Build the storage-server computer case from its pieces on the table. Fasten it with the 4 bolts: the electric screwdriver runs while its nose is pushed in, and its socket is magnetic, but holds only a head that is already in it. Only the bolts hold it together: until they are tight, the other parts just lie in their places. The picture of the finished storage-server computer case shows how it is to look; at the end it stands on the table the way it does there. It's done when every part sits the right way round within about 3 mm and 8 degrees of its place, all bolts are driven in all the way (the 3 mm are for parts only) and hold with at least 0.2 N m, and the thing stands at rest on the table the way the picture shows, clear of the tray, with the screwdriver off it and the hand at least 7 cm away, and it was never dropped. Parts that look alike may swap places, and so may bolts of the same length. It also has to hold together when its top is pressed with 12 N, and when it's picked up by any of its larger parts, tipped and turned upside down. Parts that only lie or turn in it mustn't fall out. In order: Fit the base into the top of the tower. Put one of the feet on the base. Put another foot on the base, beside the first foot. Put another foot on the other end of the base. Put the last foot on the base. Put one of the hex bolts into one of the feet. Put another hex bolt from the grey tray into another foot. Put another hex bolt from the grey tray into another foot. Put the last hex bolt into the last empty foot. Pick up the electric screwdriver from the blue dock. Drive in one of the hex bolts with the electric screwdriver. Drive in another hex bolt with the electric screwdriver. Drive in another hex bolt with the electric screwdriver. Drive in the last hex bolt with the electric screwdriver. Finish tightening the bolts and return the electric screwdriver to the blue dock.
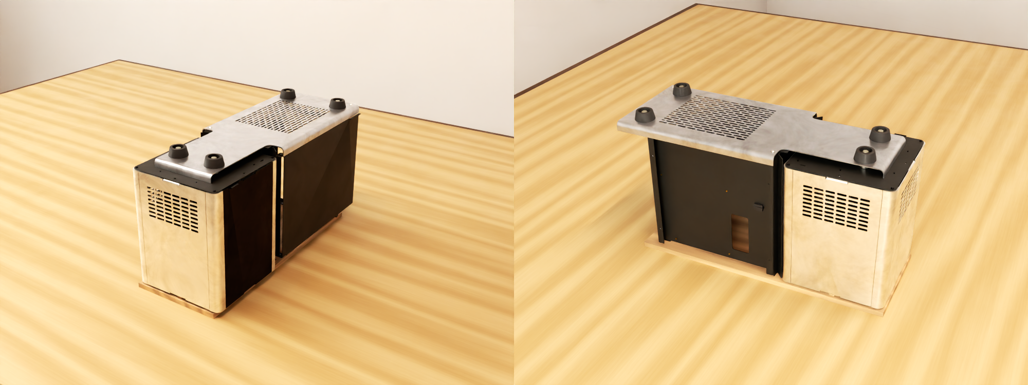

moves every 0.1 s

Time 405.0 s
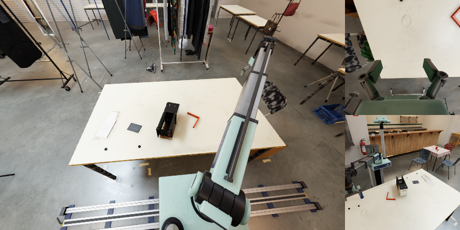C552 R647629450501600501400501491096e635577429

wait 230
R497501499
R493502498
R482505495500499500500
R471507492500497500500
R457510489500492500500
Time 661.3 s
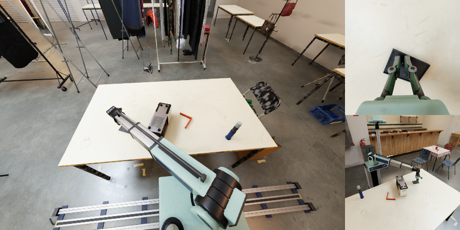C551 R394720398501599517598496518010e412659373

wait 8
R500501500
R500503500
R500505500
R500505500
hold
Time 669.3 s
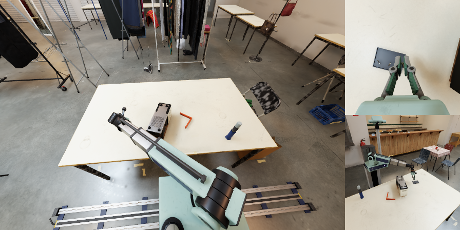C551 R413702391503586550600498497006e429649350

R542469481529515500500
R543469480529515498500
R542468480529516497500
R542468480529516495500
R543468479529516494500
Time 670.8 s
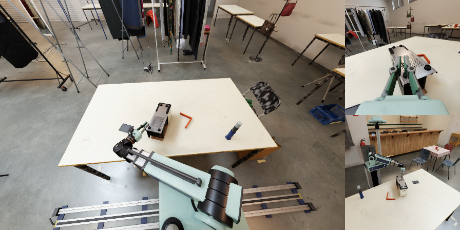C551 R458672367556501583583505444006e447663310

R506506496
hold
hold
R500501500
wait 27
R500501500
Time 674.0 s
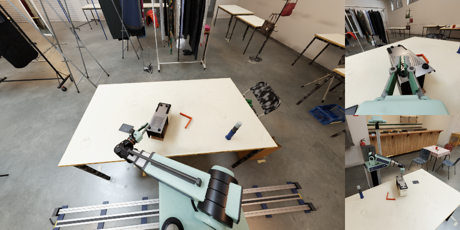C551 R459674367557500582582505444006e447665310

R500502500
R501505500
R501508500
R500510499
R500509499
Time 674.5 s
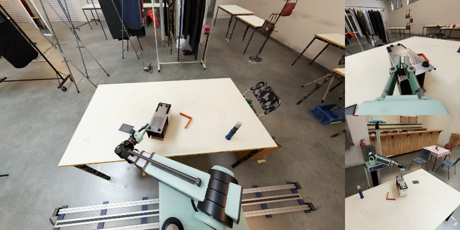C551 R459676367556500583582505444006e447667310

hold
hold
hold
R500501500
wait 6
R500500500500499501500
R500500500500499502500
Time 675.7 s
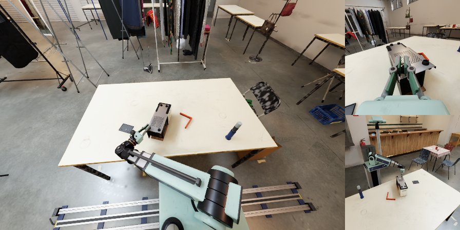C551 R459677366557500583582505444006e447668309

hold
hold
hold
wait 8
R500503500
R500506500
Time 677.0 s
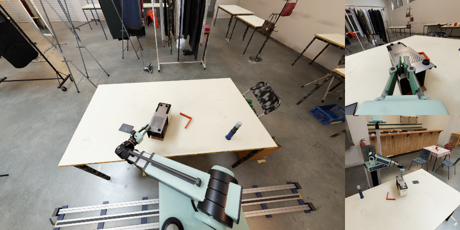C551 R459677366556501583583506444006e448668309

R500509500
R500509500
R500508500
R500500500
hold
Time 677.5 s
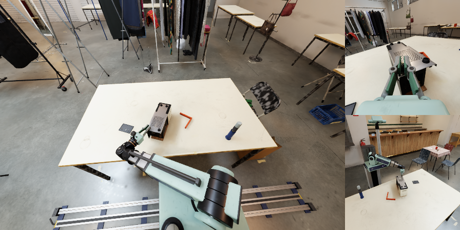C551 R459679367556500583583506444006e447670309

hold
R500499500500500500500
R500499500
hold
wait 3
R500498500
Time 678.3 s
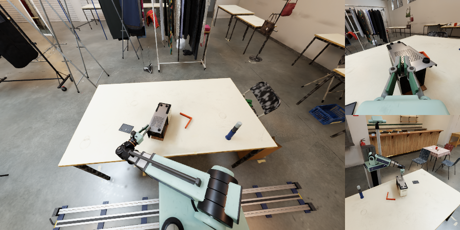C551 R459679366556501583583506444006e448669309

hold
R500498500
hold
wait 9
R499500499500501499500
hold
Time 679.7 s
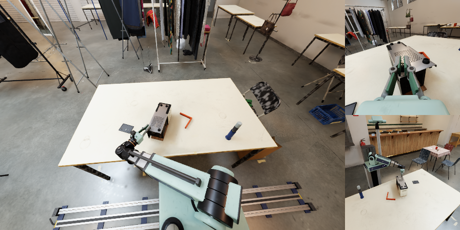C551 R459679366556500583583506444006e447669309

hold
hold
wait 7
R500500500500499499500
R500500500500499498500
hold
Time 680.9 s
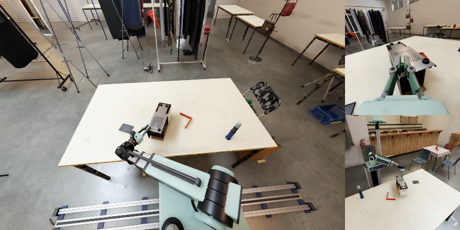C551 R459679366556500583583504444006e447669309

hold
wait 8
R500501500
R500502500
R500504500
hold
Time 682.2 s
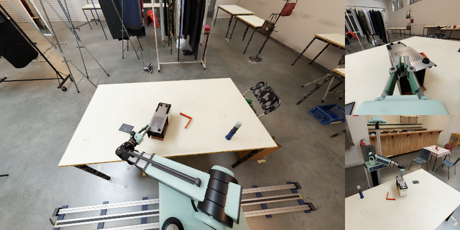C551 R459679366556499583583504444006e447670309

hold
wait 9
R500500500
R500499500
hold
hold
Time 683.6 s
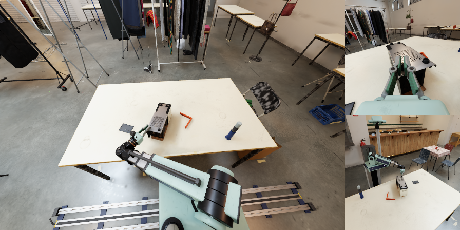C551 R459679366556499583583504444006e447670309

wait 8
R501500501
R501500502501501500500
hold
hold
hold
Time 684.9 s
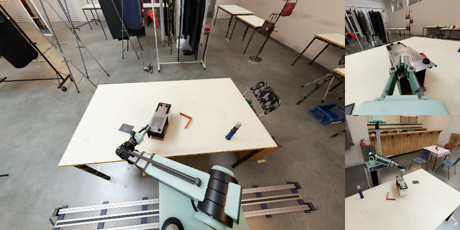C551 R459679367556499583583504444006e447670310

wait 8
R500502500
R500503500
R500503500
hold
hold
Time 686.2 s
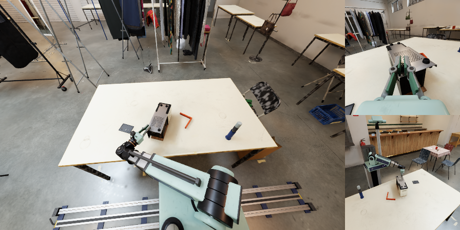C551 R459679367556498583583505444006e447671310

hold
hold
hold
hold
hold
hold
hold
hold
R500501500
R500500500
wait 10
R501500500499500501500
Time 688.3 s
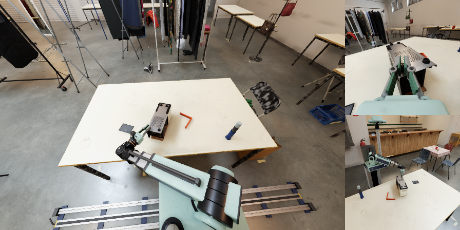C551 R459679367556498583582504444006e447670310

hold
R501500499498500502500
hold
hold
hold
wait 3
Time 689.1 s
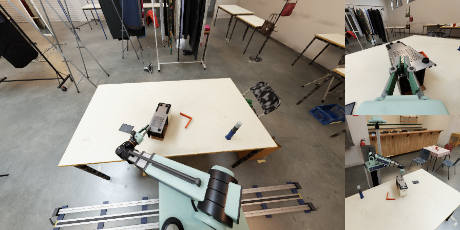C551 R459679366556501583582505444006e447669309

hold
hold
hold
hold
R500501500
R500502500
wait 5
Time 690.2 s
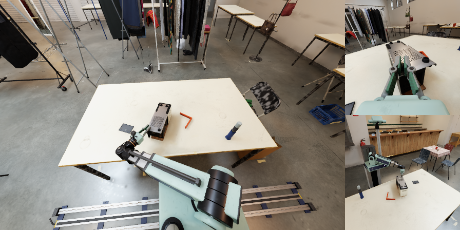C551 R459680366556501583582505444006e447670309

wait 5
R500501500
hold
R500501500501500500500
R500500500501500501500
hold
hold
hold
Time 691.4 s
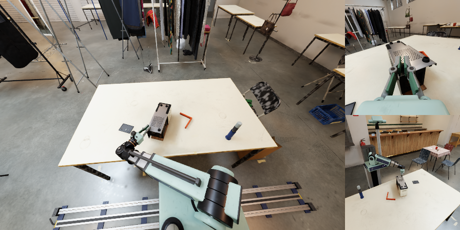C551 R459680366556501583582506444006e447670309

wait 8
R500501500
R500503500
R500504500
hold
hold
